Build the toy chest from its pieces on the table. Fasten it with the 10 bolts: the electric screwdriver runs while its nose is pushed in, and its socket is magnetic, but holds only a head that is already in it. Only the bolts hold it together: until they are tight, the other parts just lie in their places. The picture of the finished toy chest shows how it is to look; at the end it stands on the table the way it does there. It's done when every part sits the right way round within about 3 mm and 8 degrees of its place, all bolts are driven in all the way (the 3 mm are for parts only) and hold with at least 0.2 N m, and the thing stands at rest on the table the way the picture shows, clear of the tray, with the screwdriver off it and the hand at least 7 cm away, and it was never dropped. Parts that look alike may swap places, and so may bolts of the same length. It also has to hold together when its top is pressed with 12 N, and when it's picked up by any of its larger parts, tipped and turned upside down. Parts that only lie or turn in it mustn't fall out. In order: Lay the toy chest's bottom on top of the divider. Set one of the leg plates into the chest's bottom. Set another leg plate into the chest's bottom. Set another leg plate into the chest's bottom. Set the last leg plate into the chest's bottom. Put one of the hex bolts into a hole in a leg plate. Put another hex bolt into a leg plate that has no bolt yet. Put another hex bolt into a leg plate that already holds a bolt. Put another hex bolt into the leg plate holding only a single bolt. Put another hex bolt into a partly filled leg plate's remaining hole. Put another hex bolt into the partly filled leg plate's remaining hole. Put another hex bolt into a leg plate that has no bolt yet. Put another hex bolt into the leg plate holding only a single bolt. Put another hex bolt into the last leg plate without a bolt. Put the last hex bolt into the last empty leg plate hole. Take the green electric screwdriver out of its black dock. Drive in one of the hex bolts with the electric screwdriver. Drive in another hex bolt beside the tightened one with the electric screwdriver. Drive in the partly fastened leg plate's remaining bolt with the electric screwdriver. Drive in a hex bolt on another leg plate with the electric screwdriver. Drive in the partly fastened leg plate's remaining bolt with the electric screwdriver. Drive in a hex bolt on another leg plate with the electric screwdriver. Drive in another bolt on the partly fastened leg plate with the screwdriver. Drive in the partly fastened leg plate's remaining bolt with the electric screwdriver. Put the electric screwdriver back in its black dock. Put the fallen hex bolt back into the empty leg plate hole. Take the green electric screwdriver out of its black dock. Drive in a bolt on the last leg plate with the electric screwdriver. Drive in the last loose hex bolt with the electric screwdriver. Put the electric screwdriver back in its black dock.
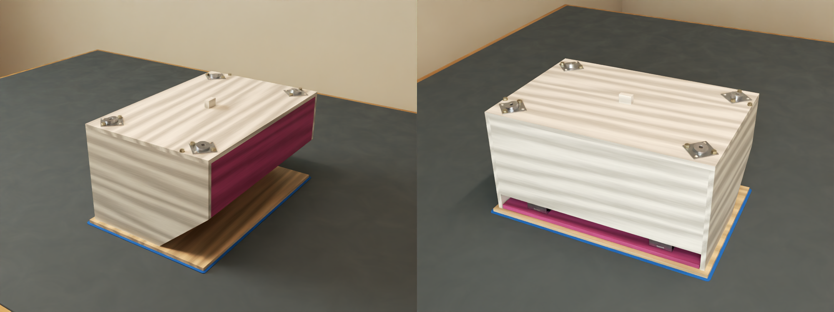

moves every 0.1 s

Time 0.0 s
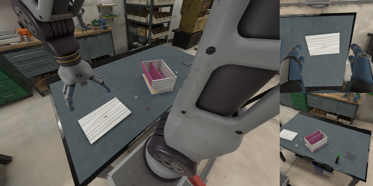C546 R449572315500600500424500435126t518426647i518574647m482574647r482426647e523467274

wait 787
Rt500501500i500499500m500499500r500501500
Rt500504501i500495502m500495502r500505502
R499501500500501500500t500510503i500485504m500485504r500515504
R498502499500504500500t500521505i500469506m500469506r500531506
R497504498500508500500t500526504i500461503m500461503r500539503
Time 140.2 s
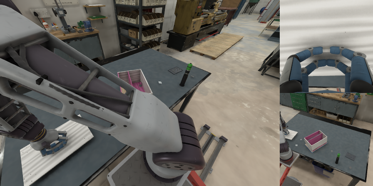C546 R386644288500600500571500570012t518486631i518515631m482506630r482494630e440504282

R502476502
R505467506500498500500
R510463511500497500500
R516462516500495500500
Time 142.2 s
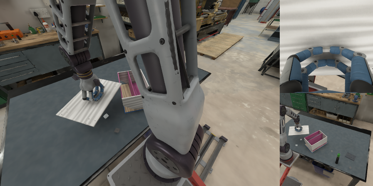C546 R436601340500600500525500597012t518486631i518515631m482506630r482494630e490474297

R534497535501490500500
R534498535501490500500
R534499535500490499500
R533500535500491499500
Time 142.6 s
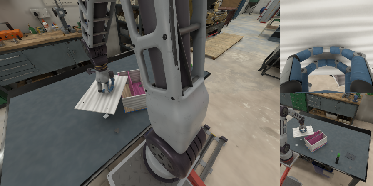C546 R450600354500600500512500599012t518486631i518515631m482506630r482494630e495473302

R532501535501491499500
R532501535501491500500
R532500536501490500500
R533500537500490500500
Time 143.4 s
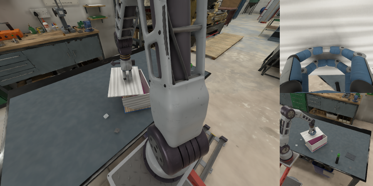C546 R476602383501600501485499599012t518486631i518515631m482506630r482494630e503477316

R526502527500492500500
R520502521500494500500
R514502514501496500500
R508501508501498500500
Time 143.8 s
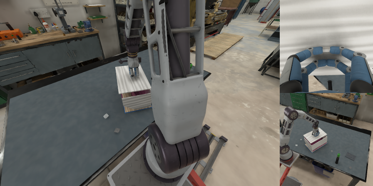C546 R485603392500600501476499597012t518486631i518515631m482506630r482494630e506480322

R504500504
hold
hold
hold
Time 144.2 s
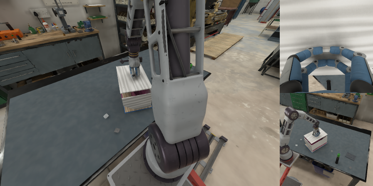C546 R486603393501600502475498597012t518486631i518515631m482506630r482494630e506480322

hold
hold
hold
hold
hold
hold
hold
hold
hold
hold
hold
hold
hold
hold
hold
hold
hold
hold
hold
hold
hold
hold
hold
hold
hold
hold
hold
Rt500508495
hold
hold
hold
hold
Ri500488494
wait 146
Rt500507496
hold
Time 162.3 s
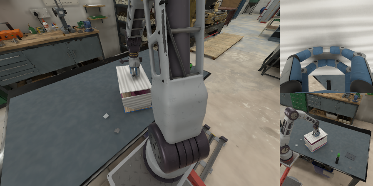C546 R486603393501600502475498597012t518486631i518515631m482506630r482494630e506480322

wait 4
R501501500
R501503500
R501506500500500499500
R501509499
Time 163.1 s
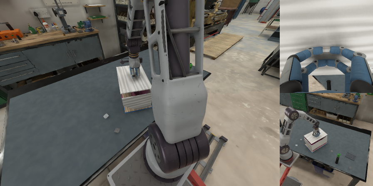C546 R486604393501600502475498597012t518486631i518515631m482506630r482494630e506480323

R502512498500500499500
R502513498
R501511499
R500509500
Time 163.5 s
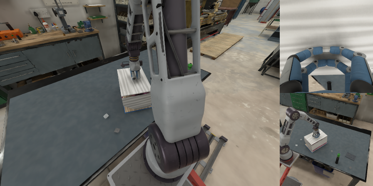C546 R487609393502600502475499597012t518486631i518515631m482506630r482494630e505482326

R500506500
R500504500
hold
hold
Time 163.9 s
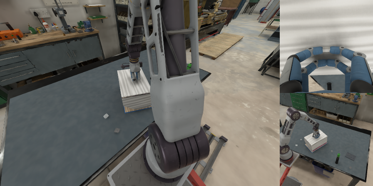C546 R487612393502600502475499597012t518486631i518515631m482506630r482494630e504483327

hold
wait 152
R500499500500500499500
hold
hold
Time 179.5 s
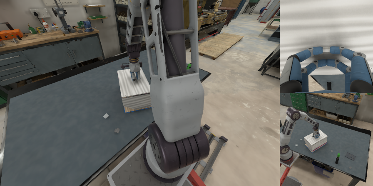C546 R487611393503600502475499597012t518486631i518515631m482506630r482494630e504483327

hold
hold
hold
hold
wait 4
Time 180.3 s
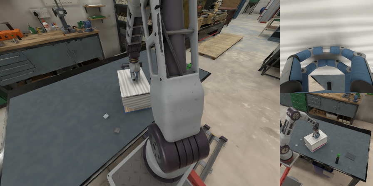C546 R487611393503600502475499597012t518486631i518515631m482506630r482494630e504483327

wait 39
B500499501
hold
hold
hold
hold
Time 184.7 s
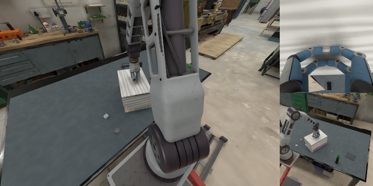C546 R487611393503600502475499597012t518486631i518515631m482506630r482494630e504483327

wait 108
R500501500
R500504500
R500507500e499507501
R500506500
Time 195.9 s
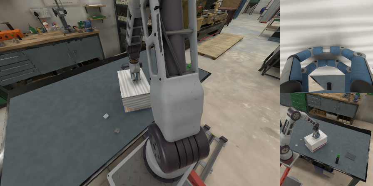C546 R487613393503600502475499597012t518486631i518515631m482506630r482494630e504484327

R500504500
R500498500
hold
Rt500508496
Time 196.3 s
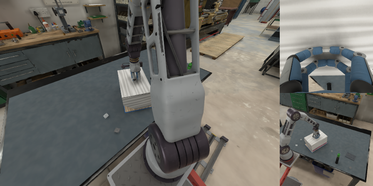C546 R493611399503600502475499597013t518486631i518514631m482506630r482494630e511483333

hold
hold
R500500500
hold
hold
hold
hold
hold
hold
hold
hold
hold
hold
hold
hold
hold
hold
hold
hold
hold
hold
hold
hold
hold
hold
hold
hold
hold
hold
hold
hold
hold
hold
hold
hold
hold
hold
hold
hold
hold
hold
hold
hold
hold
hold
hold
hold
hold
hold
hold
hold
hold
hold
hold
hold
hold
hold
hold
hold
Rt500508495
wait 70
R500498500
R500495500e500494501
R500493500
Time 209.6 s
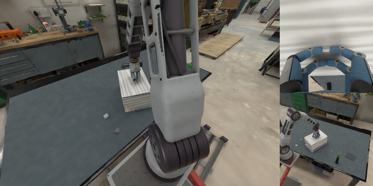C546 R493611399503600502475499597012t518486630i518514631m482506630r482494630e511483333

hold
hold
hold
hold
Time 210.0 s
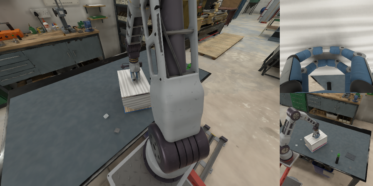C546 R487612393503600502475499597012t518486630i518514631m482506630r482494630e504483327

hold
hold
hold
hold
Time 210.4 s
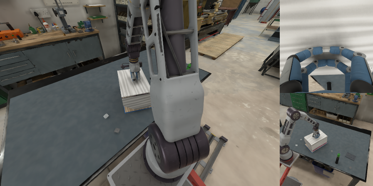C546 R487612393503600502475499597012t518486630i518514631m482506630r482494630e504483327

hold
hold
hold
hold
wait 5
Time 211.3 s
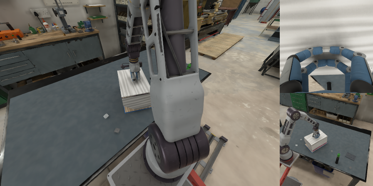C546 R487612393503600502475499597012t518486630i518514631m482506630r482494630e504483327

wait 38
Rt500508496
hold
hold
hold
hold
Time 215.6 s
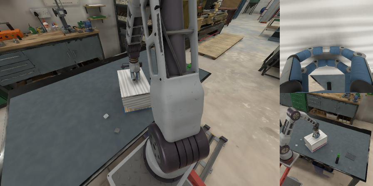C546 R487612393503600502475499597012t518486631i518515631m482506630r482494630e504483327

hold
hold
hold
hold
hold
hold
hold
hold
hold
hold
hold
hold
hold
hold
hold
hold
hold
hold
hold
hold
Rt500508495
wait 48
R500500500
R500502500
R500504500
R500506500
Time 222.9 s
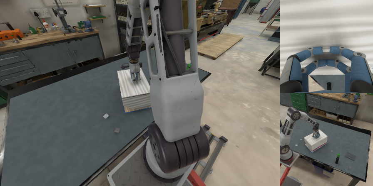C546 R487613393503600502475499597012t518486631i518515631m482506630r482494630e504483328

R500506500e499506500
R500504500
R500499500e500498501
Ri500489495
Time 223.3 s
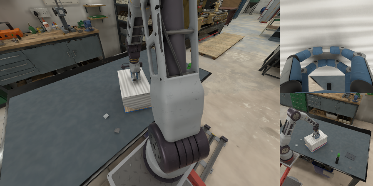C546 R493612399503600502475499597012t518486630i518514630m482506630r482494630e511483334

hold
hold
hold
hold
hold
hold
hold
hold
hold
hold
hold
hold
hold
hold
hold
hold
hold
hold
Ri500488494
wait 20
Rt500508496
hold
hold
hold
hold
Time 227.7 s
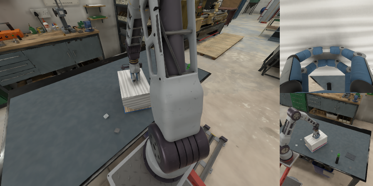C546 R487613393503600502475499597012t518486630i518514631m482506630r482494630e504484328

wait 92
R500499500
R500496499
R500493499
R500494500e501495500
hold
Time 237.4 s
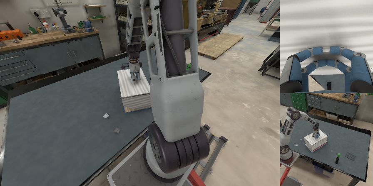C546 R487612393503600502475499597012t518486631i518515631m482506630r482494630e504483327

hold
hold
hold
hold
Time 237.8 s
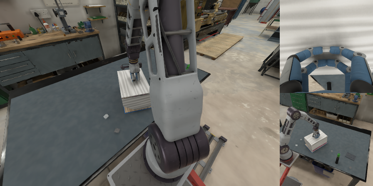C545 R488616393503600502475499597012t518486631i518515631m482506630r482494630e505486328

hold
hold
hold
hold
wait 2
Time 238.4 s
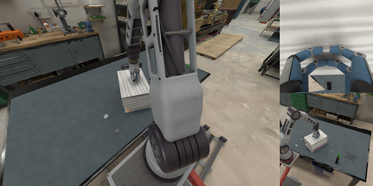C545 R488616393503600502475499597012t518486631i518515631m482506630r482494630e505486328

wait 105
R501499500
hold
hold
hold
hold
hold
hold
hold
hold
hold
hold
hold
hold
hold
hold
hold
hold
hold
hold
hold
hold
hold
hold
hold
hold
hold
hold
hold
hold
hold
hold
hold
hold
hold
hold
hold
hold
hold
hold
hold
hold
hold
hold
hold
hold
hold
hold
hold
B500501500
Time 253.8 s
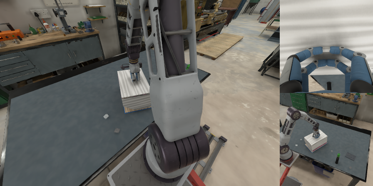C545 R488615393503600502475499597012t518486631i518515631m482506630r482494630e505486328

hold
hold
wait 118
R500500500
R500502500
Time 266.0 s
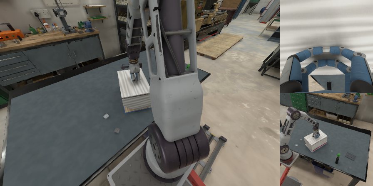C545 R488616393503600502475499597012t518486631i518515631m482506630r482494630e505486328

R500505500
R500507500e499507500
R500506500
hold
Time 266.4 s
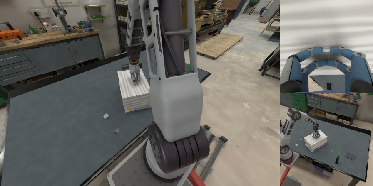C546 R487614393503600502475499597012t518486630i518514630m482506630r482494630e504484328

hold
hold
Rt500509495i500488493m500490494r500511494
hold
hold
hold
hold
hold
hold
hold
hold
hold
hold
hold
hold
hold
Rm500489494
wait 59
Ri500488494
hold
hold
hold
hold
hold
hold
hold
hold
hold
hold
hold
hold
hold
hold
hold
hold
hold
hold
hold
hold
hold
hold
hold
hold
hold
hold
R500501500t500508495i500489494m500491494r500509494
Rt500503498i500495498m500496498r500504498
Rt500499500i500500501m500500501r500500501
Ri500501500m500501500r500499500
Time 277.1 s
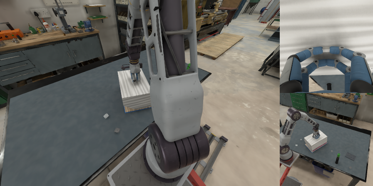C546 R487614393503600502475499597012t518486631i518514631m482505630r482495631e504483328

Rt500499500
Rt500498500i500502500m500501499r500499499
Ri500502500m500504500r500496500
Rt500500499i500501500m500507500r500494500
